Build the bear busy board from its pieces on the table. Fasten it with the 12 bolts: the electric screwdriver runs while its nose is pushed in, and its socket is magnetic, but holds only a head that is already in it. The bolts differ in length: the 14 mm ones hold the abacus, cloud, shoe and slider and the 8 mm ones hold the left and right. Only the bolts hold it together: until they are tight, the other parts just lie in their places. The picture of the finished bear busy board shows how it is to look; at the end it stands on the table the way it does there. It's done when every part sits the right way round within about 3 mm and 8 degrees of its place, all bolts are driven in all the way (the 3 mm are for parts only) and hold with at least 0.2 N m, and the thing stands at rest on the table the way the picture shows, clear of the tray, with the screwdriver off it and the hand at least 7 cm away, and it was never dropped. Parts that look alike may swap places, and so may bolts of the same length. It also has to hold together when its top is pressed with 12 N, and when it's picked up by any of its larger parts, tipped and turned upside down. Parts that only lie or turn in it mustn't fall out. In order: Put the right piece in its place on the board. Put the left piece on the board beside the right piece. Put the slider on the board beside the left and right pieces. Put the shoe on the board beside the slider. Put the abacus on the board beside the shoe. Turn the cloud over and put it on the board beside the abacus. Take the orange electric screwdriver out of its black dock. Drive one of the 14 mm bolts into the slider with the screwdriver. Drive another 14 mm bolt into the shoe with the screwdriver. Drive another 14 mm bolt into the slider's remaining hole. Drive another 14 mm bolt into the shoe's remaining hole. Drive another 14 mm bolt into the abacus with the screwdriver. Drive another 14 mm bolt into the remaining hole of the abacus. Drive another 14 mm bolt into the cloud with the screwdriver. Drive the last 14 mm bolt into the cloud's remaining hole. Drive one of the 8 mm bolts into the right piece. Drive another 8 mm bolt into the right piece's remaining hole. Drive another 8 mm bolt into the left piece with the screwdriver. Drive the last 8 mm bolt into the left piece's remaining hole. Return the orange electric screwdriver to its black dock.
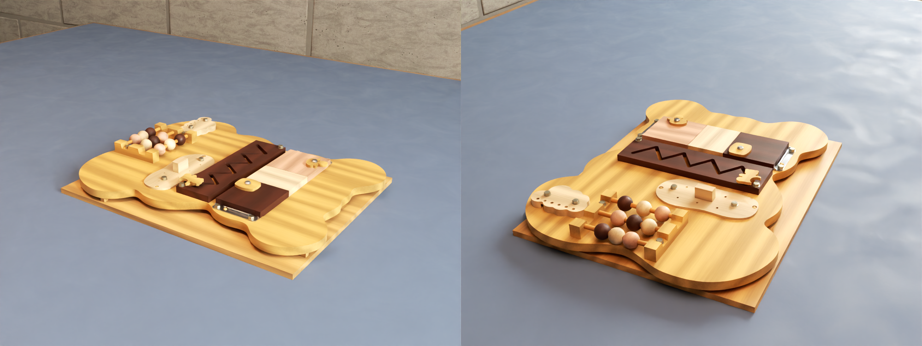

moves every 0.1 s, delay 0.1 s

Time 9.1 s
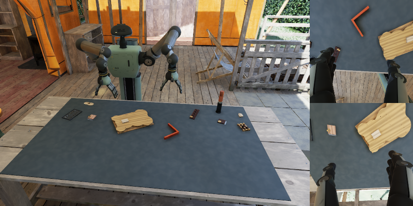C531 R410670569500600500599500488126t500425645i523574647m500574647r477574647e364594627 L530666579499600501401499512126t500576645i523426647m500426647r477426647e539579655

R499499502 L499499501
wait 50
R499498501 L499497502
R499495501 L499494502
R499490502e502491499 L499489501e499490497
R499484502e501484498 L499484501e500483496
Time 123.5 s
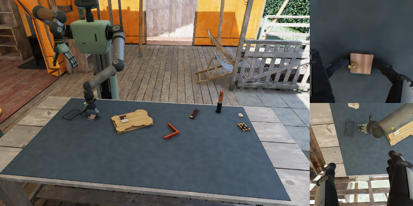C531 R344616579500600500599500489126t500425645i523574647m500574647r477574647e298540637 L365742603497600503595504468058t500539636i523399631m500462638r477398629e428633623

L500502502t500495497i500499499m500506499
L500503502t500493497i500501501m500510498r500504503
L499503501t500490497i500504503m500516497r500506505
Lt500491498i500507505m500514497r500506505
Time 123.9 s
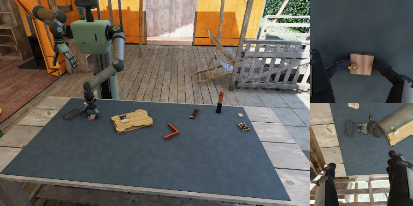C531 R344616579500600500599500489126t500425645i523574647m500574647r477574647e298540637 L365743603497600502595504468047t500534633i523401633m500469637r477401632e427634623

Lt500495499i500507505m500508498r500506505
Lt500499500i500507505m500501500r500506505
Lm500500501
Li500502501r500501500
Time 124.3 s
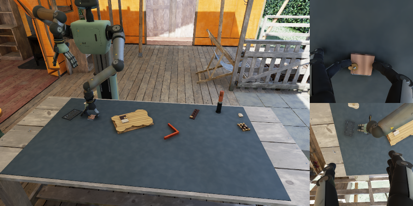C531 R344616579500600500599500489126t500425645i523574647m500574647r477574647e298541637 L364743603497600503595504468048t500535632i523410639m500469637r477407637e427634623

Lt500497499i500499499m500501498r500497498
Lr500496497
Lm500502498
Lt500497499i500498499r500496497
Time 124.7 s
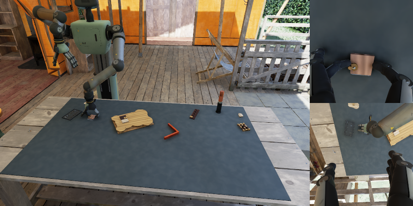C531 R344616579500600500599500489126t500425645i523574647m500574647r477574647e298541637 L365743603497600502595504468049t500534632i523409638m500468635r477405636e427634623

Lt500497499m500503499
hold
hold
Lt500497499i500500499
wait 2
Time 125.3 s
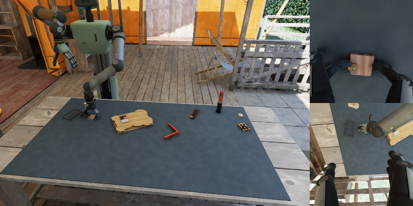C531 R344616579500600500599500489126t500425645i523574647m500574647r477574647e298540637 L364743603497600503595504468048t500534631i523408637m500468635r477403634e427634623

Li500499500
hold
hold
hold
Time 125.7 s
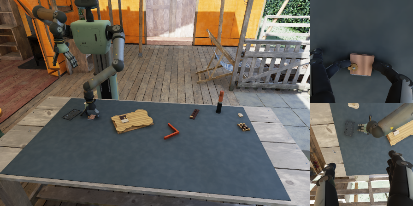C531 R344616579500600500599500489126t500425645i523574647m500574647r477574647e298540637 L364743603497600503595504468048t500534631i523407637m500468635r477403634e427634623

Li500500499
Li500499499
Li500500499
L501499501
L500499502i500501501
L500498502
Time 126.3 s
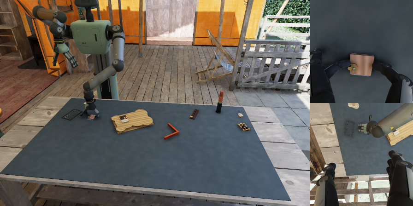C531 R344616579500600500599500489126t500425645i523574647m500574647r477574647e298540637 L365743603497600503595504468048t500534631i523407636m500468635r477403634e428634623

hold
hold
L500497501
L500495501m500503499
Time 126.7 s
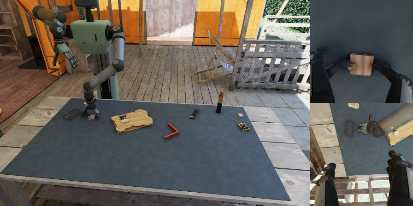C531 R344616579500600500599500489126t500425645i523574647m500574647r477574647e298540637 L365742604497600503595504468047t500533631i523407637m500468635r477403634e428634623

L500492500
L500488499t500498499m500502499
L500484499i500502501m500503499r500501500
L500481501t500498498m500504498r500501501
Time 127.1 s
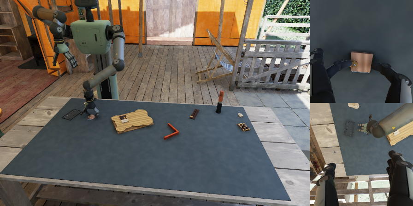C531 R344616579500600500599500489126t500425645i523574647m500574647r477574647e298540637 L365739603497600503595504468042t500531630i523407637m500471634r477403634e429632622

L500502501t500495497i500503502m500507494r500502501
L500510501t500490497i500504502m500511493r500505503
Lt500490498i500505503m500510495r500504503
Lt500492498i500505503r500506504
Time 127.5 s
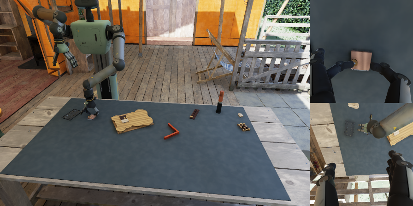C531 R344616579500600500599500489126t500425645i523574647m500574647r477574647e298540637 L365738603497600503595504468028t500525628i523412640m500480628r477407637e429632622

Lt500494499i500505503m500505499r500507504
Lt500503502i500487491m500494504r500490492
Li500487491r500488491
Li500487491
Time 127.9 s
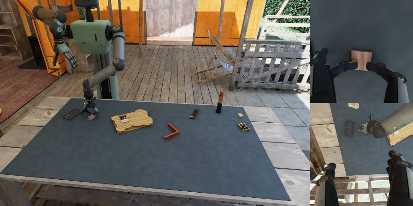C531 R344616579500600500599500489126t500425645i523574647m500574647r477574647e298540637 L365738603497600503595504468020t500521628i523410639m500482629r477407637e429632622

L500497501t500504501i500491493m500496501r500494495
L500493502t500506500m500494500r500497497
L499486502t500508500m500492500
L499478502t500511503m500489503
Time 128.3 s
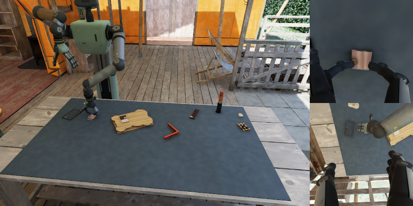C531 R344616579500600500599500489126t500425645i523574647m500574647r477574647e298540637 L365736603497600503595504468033t500526629i523398630m500475631r477398630e430631622

L500474502t500511506m500488507
L501472501500501500500t500508506
L501476501
L500483500
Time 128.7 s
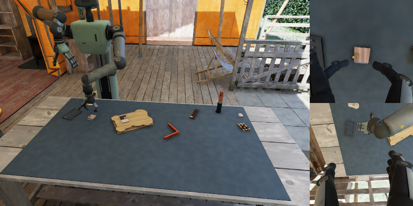C531 R344616579500600500599500489126t500425645i523574647m500574647r477574647e298540637 L365725604496600502594504468056t500537634i523398630m500463637r477398629e433627620

L499490500
hold
hold
Lt500501500
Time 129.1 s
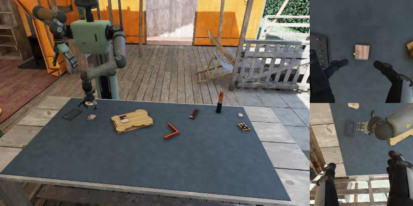C531 R344616579500600500599500489126t500425645i523574647m500574647r477574647e298540637 L365722603497600503594504468058t500538636i523398630m500462638r477398629e433626619

hold
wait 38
L500501501
L500504501
L500511501
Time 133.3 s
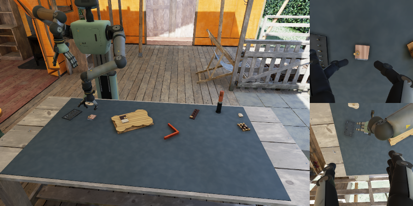C531 R344616579500600500599500489126t500425645i523574647m500574647r477574647e298540637 L365723603497600503594504468059t500539636i523398630m500462638r477398629e433626619

L501519501
L501524501499500499500
L500524501
L499521501
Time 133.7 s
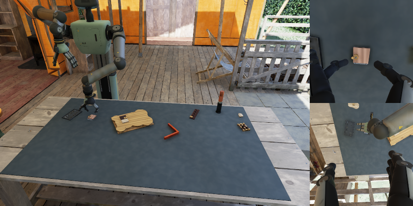C531 R344616579500600500599500489126t500425645i523574647m500574647r477574647e298540637 L365733603497600502595503468059t500539636i523398630m500462638r477398629e431631621

L499517501
L499512502
L499506502
L499502501
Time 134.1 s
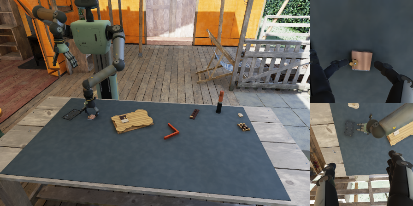C531 R344616579500600500599500489126t500425645i523574647m500574647r477574647e298540637 L364739604497600502595503468059t500539636i523398630m500462638r477398629e429633623

hold
hold
hold
L500499501500499500500
hold
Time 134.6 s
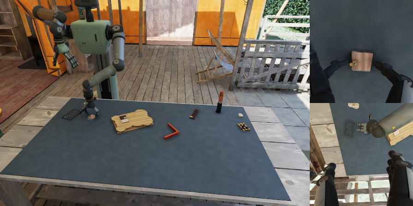C531 R344616579500600500599500489126t500425645i523574647m500574647r477574647e298540637 L364739604497600502595503468059t500539636i523398630m500462638r477398629e429633623

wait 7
L500500501
L500502501
L500503501
L500504501
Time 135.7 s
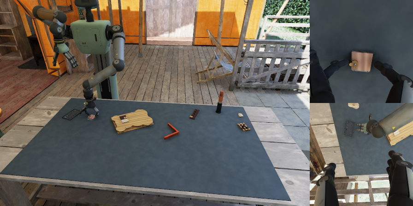C531 R344616579500600500599500489126t500425645i523574647m500574647r477574647e298540637 L364740604497600502595503468059t500539636i523398630m500462638r477398629e428634623

L500504501
L500504500
L500503500500500501500
L500502501
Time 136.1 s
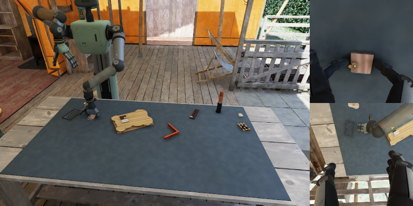C531 R344616579500600500599500489126t500425645i523574647m500574647r477574647e298540637 L364742603497600502595503468059t500539636i523398630m500462638r477398629e428635624

L500499501500500500500
Lt500500501
hold
hold
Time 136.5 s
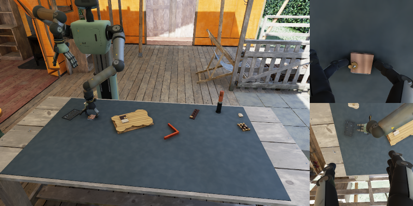C531 R344616579500600500599500489126t500425645i523574647m500574647r477574647e298541637 L364742603497600502595503468059t500539636i523398630m500462638r477398629e428635624

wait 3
Lt500498498m500503498
L500501501t500498499m500503500
L500502502t500495499i500503502m500508499r500502502
L500502502t500492498i500506505m500512497r500504504
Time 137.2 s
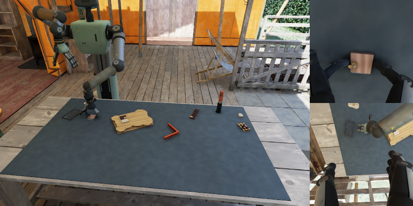C531 R344616579500600500599500489126t500425645i523574647m500574647r477574647e298540637 L364742603497600502595503468056t500538635i523398630m500464637r477398629e428635624

L500503502t500489497i500506505m500516495r500506505
Lt500491498i500506505m500511497r500506505
Lt500496499i500506505m500503499r500506505
Lt500499500i500506504m500499501r500506505
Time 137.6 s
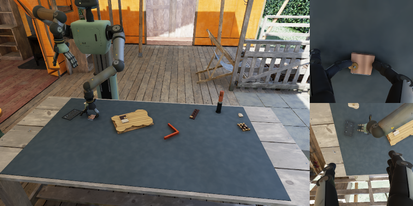C531 R344616579500600500599500489126t500425645i523574647m500574647r477574647e298540637 L365742603497600502595504468045t500534634i523405635m500472634r477403634e428635624

Li500502502r500505504
Li500499499r500501500
Li500499499m500499501r500497498
Li500498498r500497498
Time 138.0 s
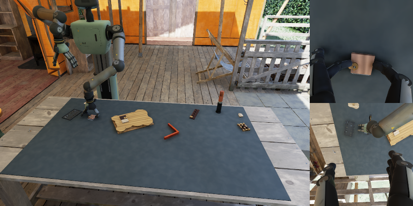C531 R344616579500600500599500489126t500425645i523574647m500574647r477574647e298541637 L365742603497600502595504468046t500536634i523407637m500471634r477408638e428635624

Li500500499r500501500
Lt500496497i500501500m500501498r500499499
Li500501500
Lr500501500
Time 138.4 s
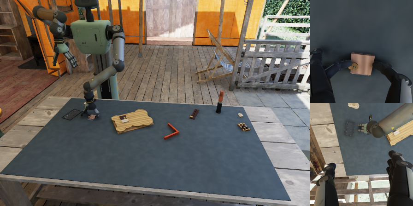C531 R344616579500600500599500489126t500425645i523574647m500574647r477574647e298541637 L365743603497600502595504468047t500535633i523408637m500470633r477405636e428635624

Li500499500r500502501
Lt500497498
L499499501
Lm500503499
hold
L499499500
L500498500
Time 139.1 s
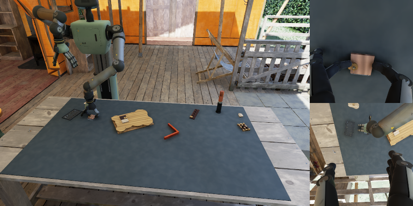C531 R344616579500600500599500489126t500425645i523574647m500574647r477574647e298540637 L364743603497600502595504468045t500533630i523407637m500471632r477407637e428635624

L500498501m500502499
L500496501m500503499
L500494501t500497499i500502501m500504498r500501501
L500490501i500503502m500505498r500503502
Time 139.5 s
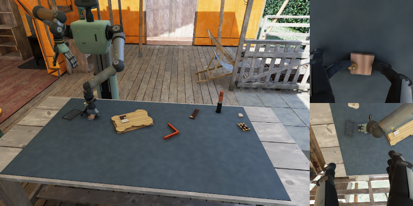C531 R344616579500600500599500489126t500425645i523574647m500574647r477574647e298540637 L364741603497600502595504468045t500533630i523407637m500471632r477407637e428634624

L500487502t500495498i500504502m500508496r500504503
L500485502t500493497i500504503m500509496r500505503
L499483502t500492497i500504503m500510496r500505503
L499483501i500504503m500511495r500505503
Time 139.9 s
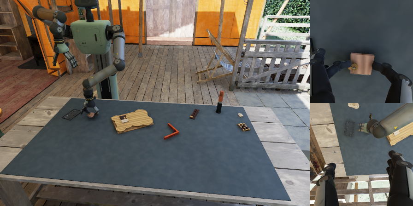C531 R344616579500600500599500489126t500425645i523574647m500574647r477574647e298540637 L364735604497600502595504468045t500533630i523412640m500470632r477412640e430632622

L500485501t500491497m500512495r500504502
L500490501t500491496i500502501m500513494r500504502
L500494501t500490496i500502501m500514494r500504502
Li500502501r500504502
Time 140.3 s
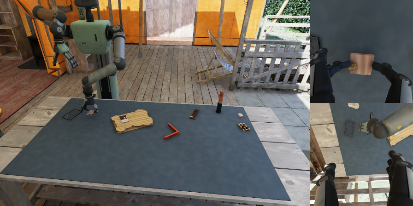C531 R344616579500600500599500489126t500425645i523574647m500574647r477574647e298540637 L364731604497600502595504468045t500533630i523415642m500470632r477417642e431630621

L500498501i500503501r500504502
Lr500504502
Li500503501
Li500504502
Li500504502
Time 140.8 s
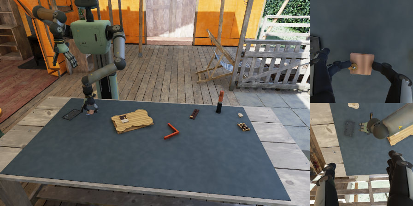C531 R344616579500600500599500489126t500425645i523574647m500574647r477574647e298540637 L364730604497600502595504468045t500533630i523419643m500470632r477421645e432630621

hold
hold
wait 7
L502499500
L505499499500499500500
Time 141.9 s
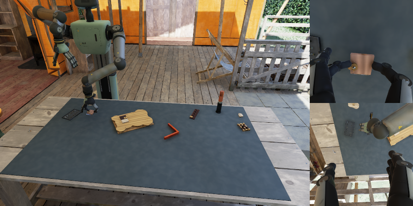C531 R344616579500600500599500489126t500425645i523574647m500574647r477574647e298540637 L364730604497600502595504468045t500533630i523422645m500470632r477422645e432630621

L509498497499498500500
L513497496499497500500
L518497494500495500500
L521497493500494500500
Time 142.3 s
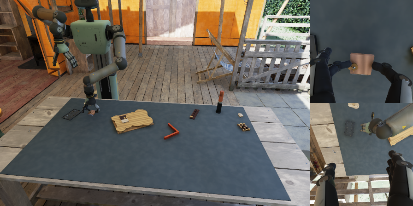C531 R344616579500600500599500489126t500425645i523574647m500574647r477574647e298540637 L369730602497600501596503472045t500533630i523422645m500470632r477422645e437629622

L525497491500493499500
L528496489500492499500
L531496487500491499500
L532496487500491499500
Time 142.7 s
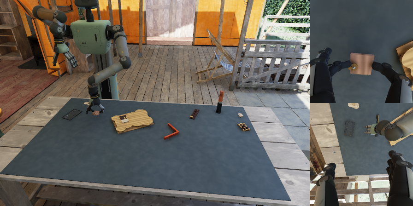C531 R344616579500600500599500489126t500425645i523574647m500574647r477574647e298540637 L381729597498600501599503483045t500533630i523422645m500470632r477422645e445628623

L533496486500491499500
L533497486500491500500e518492503
L535497486499491500500
L535495486499491499500
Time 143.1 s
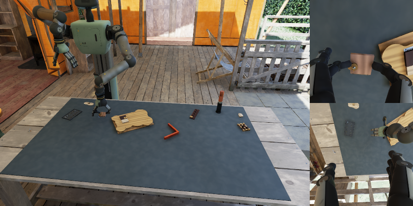C531 R344616579500600500599500489126t500425645i523574647m500574647r477574647e298541637 L396728590498600501600502497045t500533630i523422645m500470632r477422645e455624625

L534494487500490499500
L533494486500490499500
L532494486500491499500
L531494487499491499500
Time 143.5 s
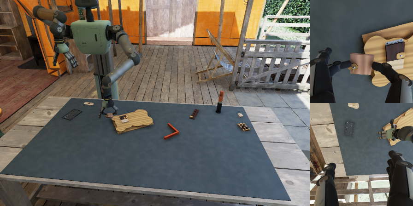C531 R345616579500600500599500489126t500425645i523574647m500574647r477574647e298541637 L411725583499600500599501512045t500533630i523422645m500470632r477422645e462622628

L531494488499491499500
L531494488500491500500
L533496487500491500500
L531498488499491499500
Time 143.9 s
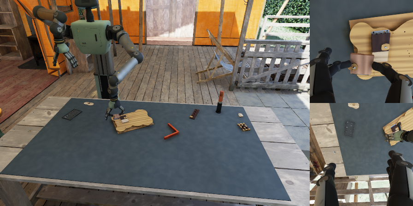C531 R345616579500600500599500489126t500425645i523574647m500574647r477574647e298541637 L425723577499600500597501526045t500533630i523422645m500470632r477422645e466620630

L527500490499493499500
L522502493499494500500
L518505494499495500500
L515507495500496499500
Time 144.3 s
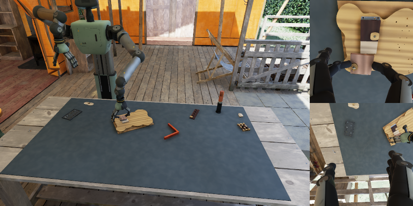C531 R345616578500600500599500489126t500425645i523574647m500574647r477574647e298541637 L437725572500600499593501536045t500533630i523422645m500470632r477422645e468619631

L511508498500497499500
L506507499499498500500
L502507500
L500505500
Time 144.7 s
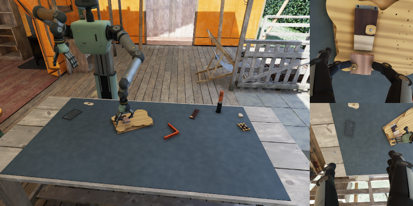C531 R345616578500600500599500489126t500425645i523574647m500574647r477574647e298541637 L441728570500600499592500540045t500533630i523422645m500470632r477422645e467621631

L499504500e491500494
L499502500
hold
hold
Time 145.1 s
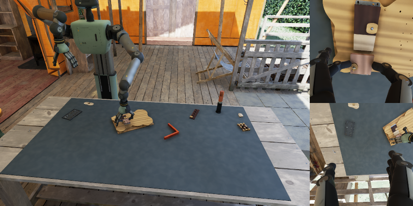C531 R344616578500600500599500489126t500425645i523574647m500574647r477574647e297540636 L441731570500600499592500540045t500533630i523422645m500470632r477422645e466621630

hold
hold
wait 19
L500501501t500492497m500511496r500501500
L500504501500499501500t500493497m500510496
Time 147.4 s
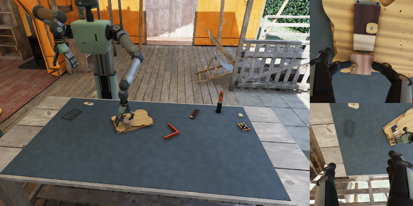C531 R345616579500600500599500489126t500425645i523574647m500574647r477574647e297540636 L442731570500600499592500540045t500533630i523422645m500470632r477422645e466621630

L500507502m500508497
L500507502499500502500t500494498m500507497
L500507501t500495498
L500507501499500502500m500506497r500499500
